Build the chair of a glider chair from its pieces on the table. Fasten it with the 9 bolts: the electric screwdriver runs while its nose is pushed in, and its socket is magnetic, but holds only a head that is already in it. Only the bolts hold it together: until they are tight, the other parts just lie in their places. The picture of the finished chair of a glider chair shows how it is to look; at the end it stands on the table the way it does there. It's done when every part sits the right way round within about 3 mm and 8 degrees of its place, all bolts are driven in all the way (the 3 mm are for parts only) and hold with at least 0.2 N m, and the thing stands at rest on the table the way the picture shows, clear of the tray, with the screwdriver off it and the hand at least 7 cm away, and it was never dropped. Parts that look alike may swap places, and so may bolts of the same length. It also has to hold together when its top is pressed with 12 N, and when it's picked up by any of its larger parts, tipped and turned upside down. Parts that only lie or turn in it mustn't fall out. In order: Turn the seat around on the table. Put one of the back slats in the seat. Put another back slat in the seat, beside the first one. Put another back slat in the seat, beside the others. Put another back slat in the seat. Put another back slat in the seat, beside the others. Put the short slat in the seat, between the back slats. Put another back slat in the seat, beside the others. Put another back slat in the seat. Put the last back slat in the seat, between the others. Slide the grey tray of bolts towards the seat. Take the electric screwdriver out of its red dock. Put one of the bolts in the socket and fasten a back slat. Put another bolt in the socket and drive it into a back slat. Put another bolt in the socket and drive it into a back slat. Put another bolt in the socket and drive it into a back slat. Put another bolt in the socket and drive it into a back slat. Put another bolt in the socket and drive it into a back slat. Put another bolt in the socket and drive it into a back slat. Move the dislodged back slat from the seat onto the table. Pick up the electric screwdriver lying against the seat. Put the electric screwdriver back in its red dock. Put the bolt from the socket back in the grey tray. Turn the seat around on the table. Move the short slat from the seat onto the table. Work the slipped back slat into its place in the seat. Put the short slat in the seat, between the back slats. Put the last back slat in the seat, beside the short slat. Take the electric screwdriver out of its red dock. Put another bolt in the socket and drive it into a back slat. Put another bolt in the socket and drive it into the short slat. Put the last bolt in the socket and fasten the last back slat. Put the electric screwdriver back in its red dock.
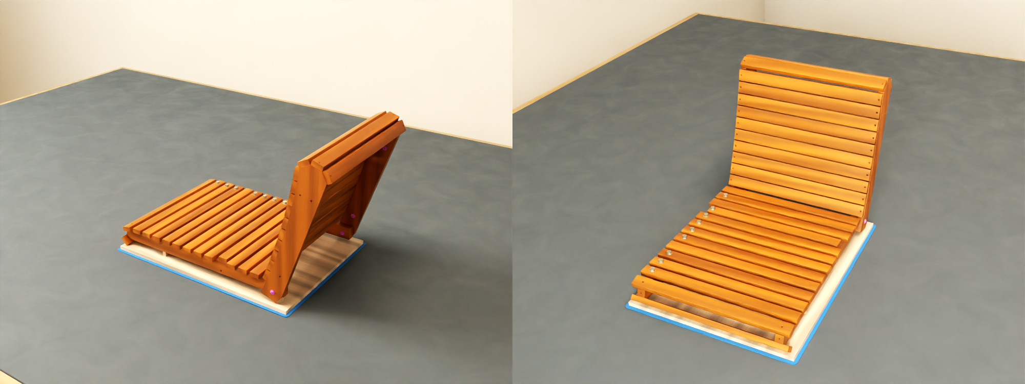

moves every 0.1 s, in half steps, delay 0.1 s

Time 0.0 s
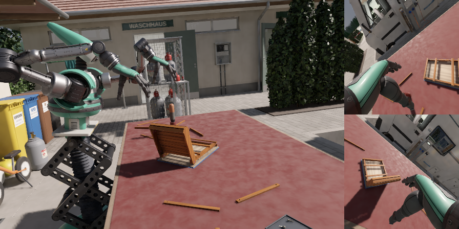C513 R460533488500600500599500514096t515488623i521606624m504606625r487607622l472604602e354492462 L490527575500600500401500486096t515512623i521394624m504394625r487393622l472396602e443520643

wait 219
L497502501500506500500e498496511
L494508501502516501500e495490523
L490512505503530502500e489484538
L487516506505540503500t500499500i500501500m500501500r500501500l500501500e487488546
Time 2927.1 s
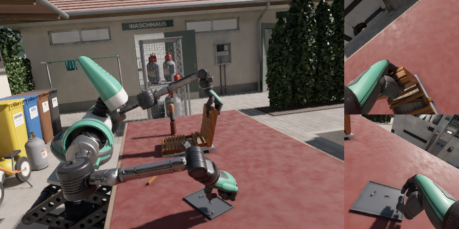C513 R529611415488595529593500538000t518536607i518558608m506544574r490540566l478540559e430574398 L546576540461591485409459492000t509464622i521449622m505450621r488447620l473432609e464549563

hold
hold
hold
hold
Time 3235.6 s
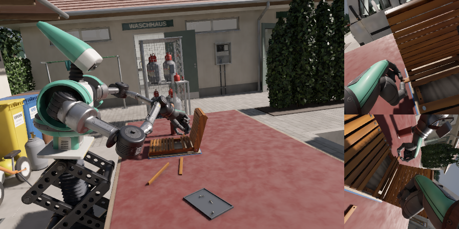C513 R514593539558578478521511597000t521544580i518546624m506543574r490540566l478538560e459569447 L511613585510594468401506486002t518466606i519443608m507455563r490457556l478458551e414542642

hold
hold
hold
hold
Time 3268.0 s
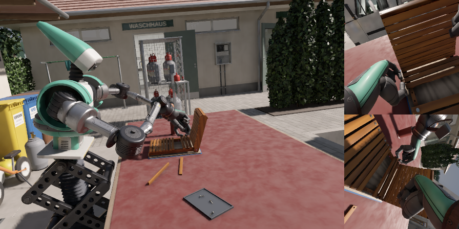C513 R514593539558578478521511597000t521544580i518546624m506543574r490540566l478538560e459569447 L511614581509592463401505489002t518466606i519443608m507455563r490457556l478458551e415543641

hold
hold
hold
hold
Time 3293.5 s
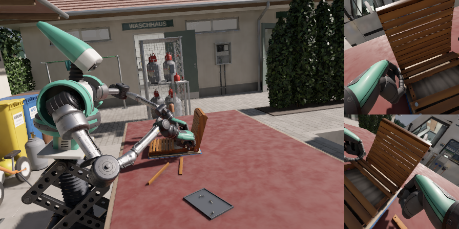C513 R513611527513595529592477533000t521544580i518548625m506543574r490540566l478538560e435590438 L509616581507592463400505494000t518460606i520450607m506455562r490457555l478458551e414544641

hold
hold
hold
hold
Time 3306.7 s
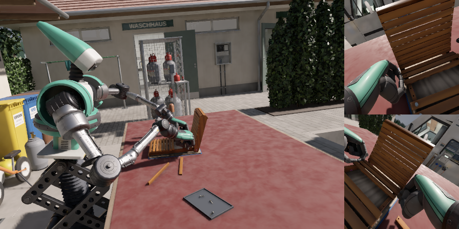C513 R512611529513595529592478533000t521544580i517546624m506543574r490540566l478538560e435590439 L509616581507592463400505494000t518459605i520451607m506455562r490457555l478458551e414544641

hold
Ri499502501
hold
hold
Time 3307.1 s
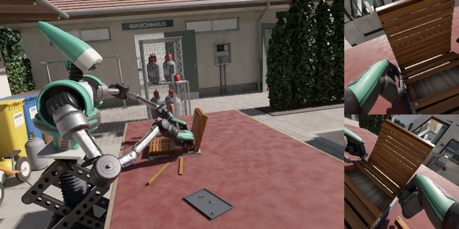C513 R512611529513595529592477533000t521544580i517547624m506543574r490540566l478538560e435590439 L509616581507592463400505494000t518459605i520451607m506455562r490457555l478458551e414544641

hold
hold
hold
Ri500499500
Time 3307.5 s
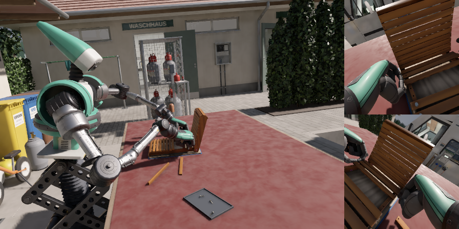C513 R512611529513595529592477533000t521544580i517548625m506543574r490540566l478538560e435590439 L509616581507592463400505494000t518459605i520451607m506455562r490457555l478458551e414544641

hold
Ri499500500
Ri500501500
hold
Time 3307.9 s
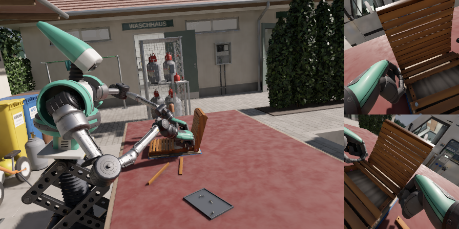C513 R512611529513595529592477533000t521544580i517547624m506543574r490540566l478538560e435590439 L509616581507592463400505494000t518459605i520451607m506455562r490457555l478458551e414544641

hold
hold
Ri499503501
hold
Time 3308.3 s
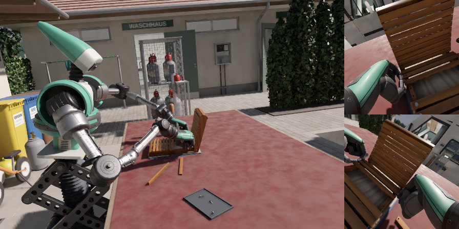C513 R512611529513595529592477533000t521544580i518546624m506543574r490540566l478538560e435590439 L509616581507592463400505494000t518459605i520451607m506455562r490457555l478458551e414544641

Ri499503501
Ri499503501
hold
hold
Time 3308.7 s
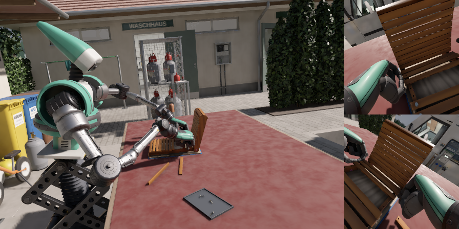C513 R512611529513595529592477533000t521544580i517548625m506543574r490540566l478538560e435590439 L509616581507592463400505494000t518459605i520451607m506455562r490457555l478458551e414544641

hold
hold
hold
hold
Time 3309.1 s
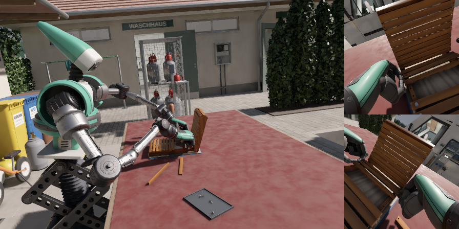C513 R512611529513595529592477533000t521544580i517549625m506543574r490540566l478538560e435590439 L509616581507592463400505494000t518459605i520451607m506455562r490457555l478458551e414544641

hold
hold
Ri499500500
hold
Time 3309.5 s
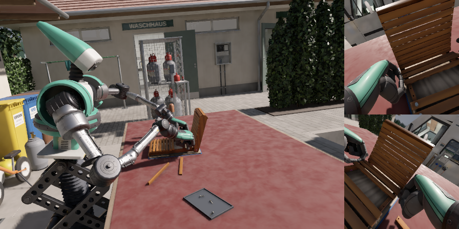C513 R512611529513595529592477533000t521544580i517549625m506543574r490540566l478538560e435590439 L509616581507592463400505494000t518459605i520451607m506455562r490457555l478458551e414544641

hold
hold
Ri500499500
hold
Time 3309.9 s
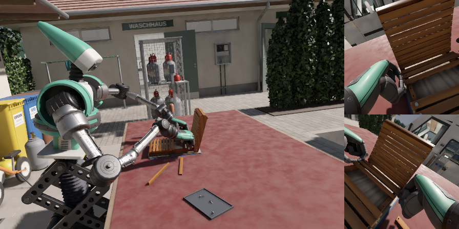C513 R512611529513595529592477533000t521544580i517549625m506543574r490540566l478538560e435590439 L509616581507592463400505494000t518459605i520451607m506455562r490457555l478458551e414544641

hold
hold
hold
hold
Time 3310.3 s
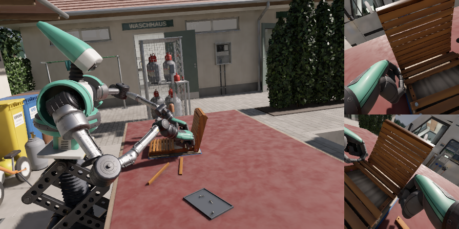C513 R512611529513595529592477533000t521544580i517548624m506543574r490540566l478538560e435590439 L509616581507592463400505494000t518459605i520451607m506455562r490457555l478458551e414544641

hold
hold
hold
hold
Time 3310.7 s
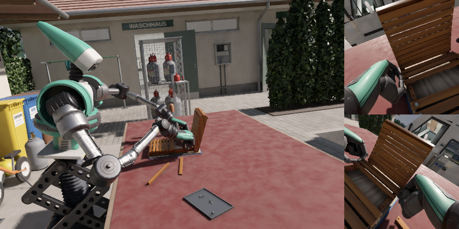C513 R512611529513595529592477533000t521544580i517548624m506543574r490540566l478538560e435590439 L509616581507592463400505494000t518459605i520451607m506455562r490457555l478458551e414544641

Ri500499500
hold
hold
Ri500501500
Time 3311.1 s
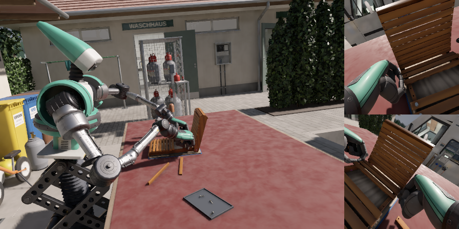C513 R512611529513595529592477533000t521544580i517546624m506543574r490540566l478538560e435590439 L509616581507592463400505494000t518459605i520451607m506455562r490457555l478458551e414544641

hold
hold
hold
Ri500502501
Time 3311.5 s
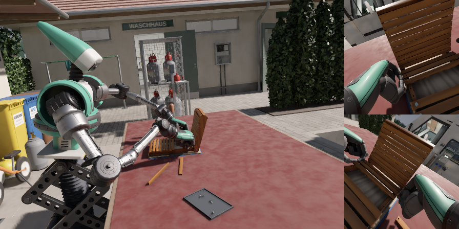C513 R512611529513595529592477533000t521544580i518546624m506543574r490540566l478538560e435590439 L509616581507592463400505494000t518459605i520451607m506455562r490457555l478458551e414544641

hold
hold
Ri499502501
hold
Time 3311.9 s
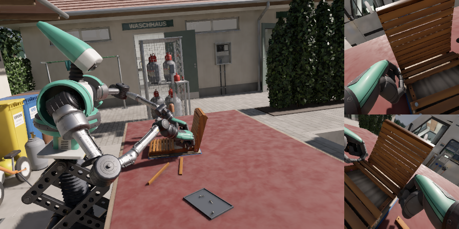C513 R512611529513595529592477533000t521544580i518547624m506543574r490540566l478538560e435590439 L509616581507592463400505494000t518459605i520451607m506455562r490457555l478458551e414544641

hold
hold
hold
hold
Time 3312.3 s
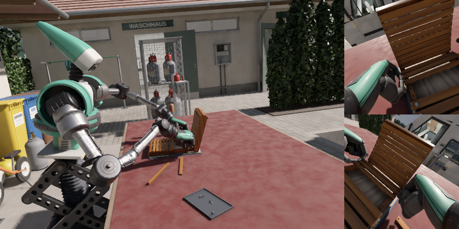C513 R512611529513595529592477533000t521544580i517547624m506543574r490540566l478538560e435590439 L509616581507592463400505494000t518459605i520451607m506455562r490457555l478458551e414544641

hold
Ri499502501
hold
hold
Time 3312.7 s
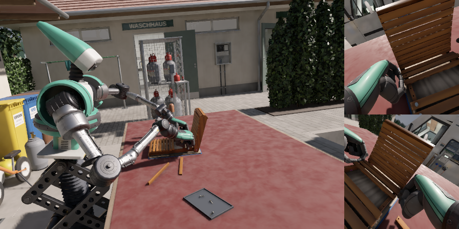C513 R512611529513595529592477533000t521544580i517548625m506543574r490540566l478538560e435590439 L509616581507592463400505494000t518459605i520451607m506455562r490457555l478458551e414544641

hold
Ri499500500
Ri500501500
Ri500499500
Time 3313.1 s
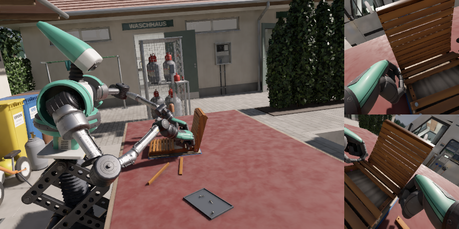C513 R512611529513595529592477533000t521544580i517549625m506543574r490540566l478538560e435590439 L509616581507592463400505494000t518459605i520451607m506455562r490457555l478458551e414544641

Ri499500500
Ri499502501
hold
hold
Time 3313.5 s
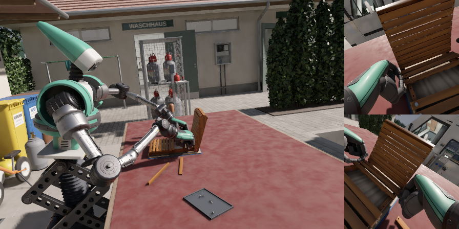C513 R512611529513595529592477533000t521544580i517548625m506543574r490540566l478538560e435590439 L509616581507592463400505494000t518459605i520451607m506455562r490457555l478458551e414544641

R499498502
hold
hold
hold
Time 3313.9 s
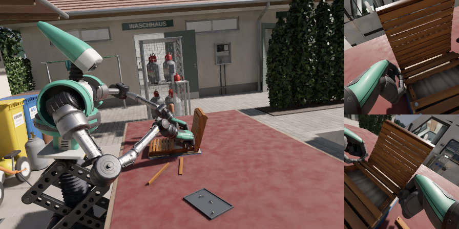C513 R512611529513595529592477532000t521544580i517548624m506543574r490540566l478538560e435590440 L509616581507592463400505494000t518459605i520451607m506455562r490457555l478458551e414544641

R497500501
hold
R496500499
hold
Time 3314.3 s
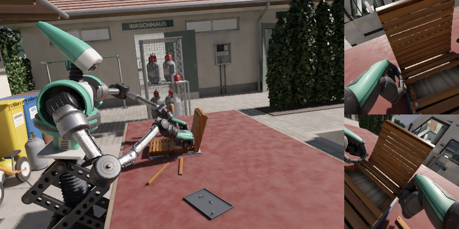C513 R512611529513595529592477533000t521544580i517547624m506543574r490540566l478538560e435590439 L509616581507592463400505494000t518459605i520451607m506455562r490457555l478458551e414544641

R497500501
hold
hold
hold
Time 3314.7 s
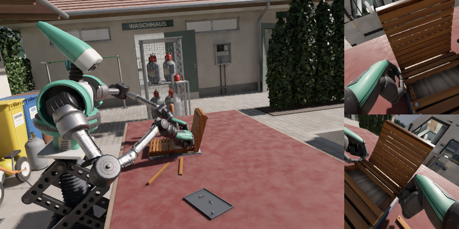C513 R512611529513595529592477532000t521544580i517547624m506543574r490540566l478538560e435591439 L509616581507592463400505494000t518459605i520451607m506455562r490457555l478458551e414544641

hold
hold
hold
Ri499503501
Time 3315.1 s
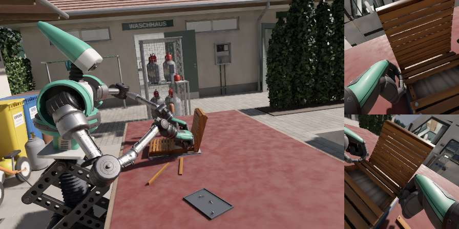C513 R512611529513595529592477533000t521544580i517547624m506543574r490540566l478538560e435591439 L509616581507592463400505494000t518459605i520451607m506455562r490457555l478458551e414544641

hold
hold
Ri500501500
hold
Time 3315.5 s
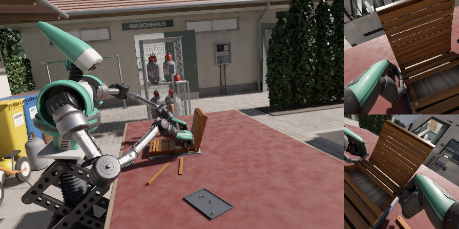C513 R512611529513595529592477532000t521544580i517550625m506543574r490540566l478538560e435591439 L509616581507592463400505494000t518459605i520451607m506455562r490457555l478458551e414544641

hold
Ri500499499
Ri500499500
Ri500501500
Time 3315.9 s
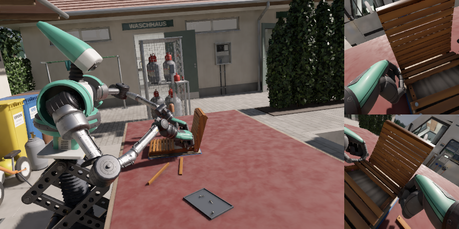C513 R512611529513595529592477532000t521544580i517548624m506543574r490540566l478538560e435591439 L509615581507592463400505494000t518459605i520451607m506455562r490457555l478458551e414544641

Ri500501500
Ri500499500
Ri500501501
Ri500499500
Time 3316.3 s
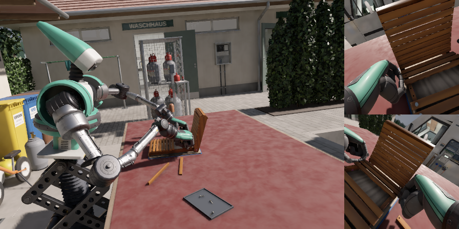C513 R512611529513595529592477532000t521544580i517548624m506543574r490540566l478538560e435591439 L509615581507592463400505494000t518459605i520451607m506455562r490457555l478458551e414544641

Ri499500500
Ri500501500
Ri500501500
hold
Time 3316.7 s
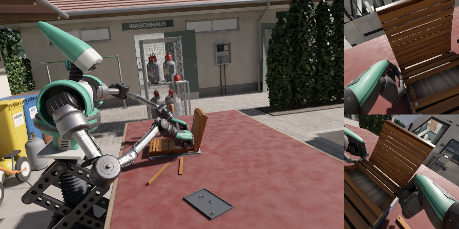C513 R512611529513595529592477533000t521544580i517547624m506543574r490540566l478538560e435591439 L509616581507592463400505494000t518459605i520451607m506455562r490457555l478458551e414544641

hold
hold
hold
Ri499503501
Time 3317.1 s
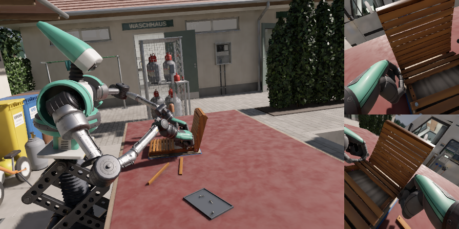C513 R512611530513595529592477533000t521544580i518545624m506543574r490540566l478538560e435591439 L509616581507592463400505494000t518459605i520451607m506455562r490457555l478458551e414544641

hold
Ri499504501
Ri499504501
Ri499504501
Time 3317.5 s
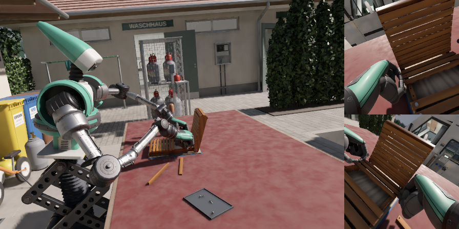C513 R512611530513595529592477533000t521544580i517547624m506543574r490540566l478538560e435591439 L509616581507592463400505494000t518459605i520451607m506455562r490457555l478458551e414544641

hold
Ri499505502
hold
hold
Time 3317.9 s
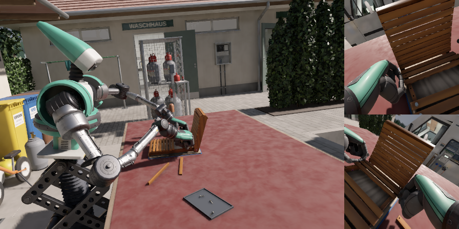C513 R512611529513595529592477533000t521544580i517549625m506543574r490540566l478538560e435591439 L509616581507592463400505494000t518459605i520451607m506455562r490457555l478458551e414544641

hold
hold
hold
Ri500499500
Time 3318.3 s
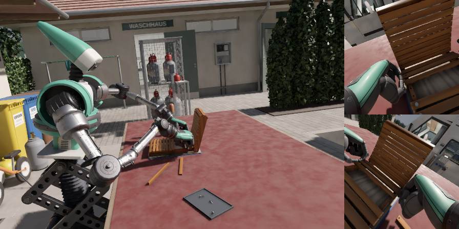C513 R512611529513595529592477532000t521544580i517551625m506543574r490540566l478538560e435591439 L509615581507592463400505494000t518459605i520451607m506455562r490457555l478458551e414544641

hold
Ri500501500
Ri500499500 Lt500496498
hold
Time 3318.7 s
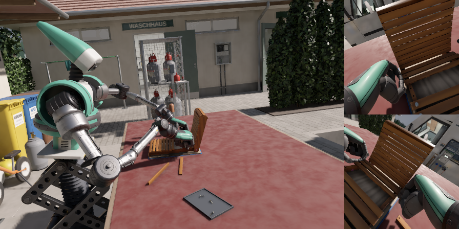C513 R512611529513595529592478532000t521544580i517549625m506543574r490540566l478538560e435591439 L509616581507592463400505494000t518459605i520451607m506455562r490457555l478458551e414544641

hold
hold
hold
hold
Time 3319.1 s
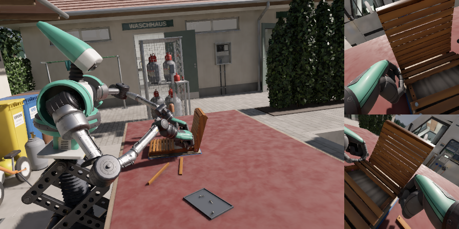C513 R512611529513595529592478532000t521544580i517548625m506543574r490540566l478538560e435591439 L509615581507592463400505494000t517459605i520451607m506455562r490457555l478458551e414544641

hold
Ri499500500
Ri500499500
Ri499500500
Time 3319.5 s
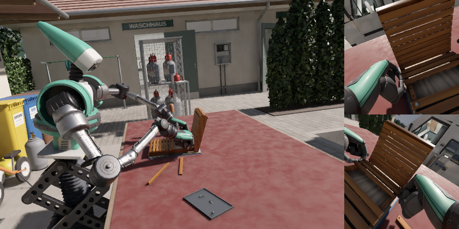C513 R512611529513595529592477532000t521544580i517548625m506543574r490540566l478538560e435591439 L509615581507592463400505494000t517459605i520451607m506455562r490457555l478458551e414544641

Ri500501500
Ri500501500
hold
L500496500
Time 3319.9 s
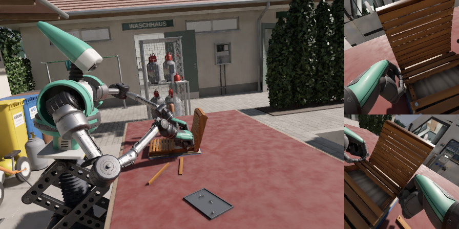C513 R512611530513595529592477533000t521544580i518546624m506543574r490540566l478538560e435591439 L509615581507592463400505494000t517459605i520451607m506455562r490457555l478458551e414544641

hold
hold
hold
Ri499503501
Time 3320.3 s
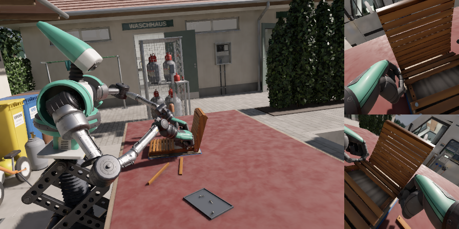C513 R512611530513595529592477533000t521544580i518546624m506543574r490540566l478538560e435591439 L509615581507592463400505494000t517459605i520451607m506455562r490457555l478458551e414544641

Ri499504501
L498502499
Ri499504501
hold
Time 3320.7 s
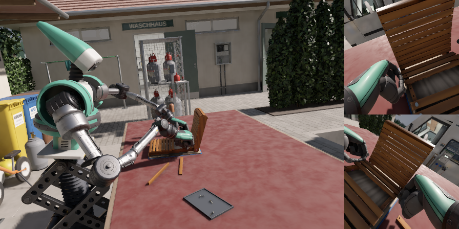C513 R512611530513595529592477533000t521544580i517546624m506543574r490540566l478538560e435591439 L509615581507592463400505494000t517459605i520451607m506455562r490457555l478458551e414544641

Ri499505502 L500496500
Ri499505502
L501500498
hold
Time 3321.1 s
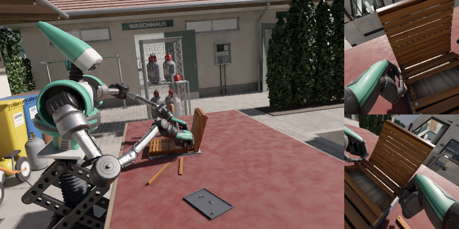C513 R512611529513595529592477533000t521544580i517550625m506543574r490540566l478538560e435591439 L509615581507592463400505494000t517459605i520451607m506455562r490457555l478458551e414544642

Ri500501500
Ri500501500 L498496499
hold
hold
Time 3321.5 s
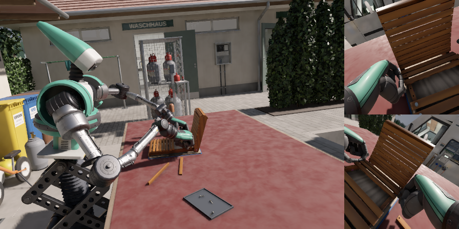C513 R512611529513595529592478532000t521544580i517547624m506543574r490540566l478538560e435591439 L509615581507592463400505494000t517459605i520451607m506455562r490457555l478458551e414544641

Ri499504501 L500500500
Ri499505501
L500502500
hold
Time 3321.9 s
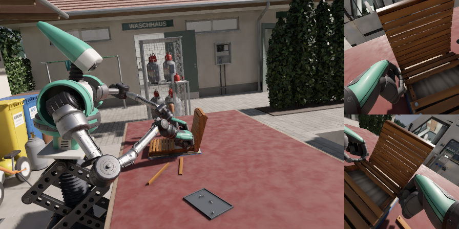C513 R512611530513595529592477533000t521544580i517547624m506543574r490540566l478538560e435591439 L509615581507592463400505494000t517459605i520451607m506455562r490457555l478458551e414544642

R499502502i499505502
hold
hold
R500504500i499503500
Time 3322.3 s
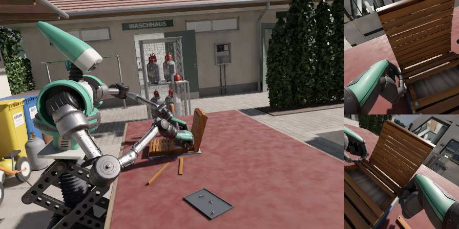C513 R511611530513595529592477532000t521544580i517550625m506543574r490540566l478538560e435591439 L509615581507592463400505494000t517459605i520451607m506455562r490457555l478458551e414544641

hold
Ri500501500
R499500502
Ri500500501
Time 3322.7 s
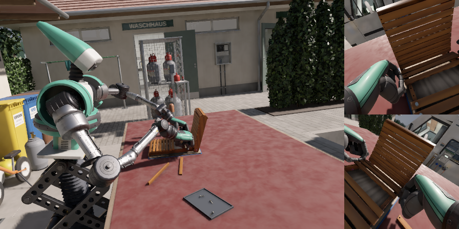C513 R511612529513595529592477532000t521544580i517550625m506543574r490540566l478538560e435591439 L509615581507592463400505494000t517459605i520451607m506455562r490457555l478458551e414544641

hold
Ri500499500
Ri499500500
Ri500499500
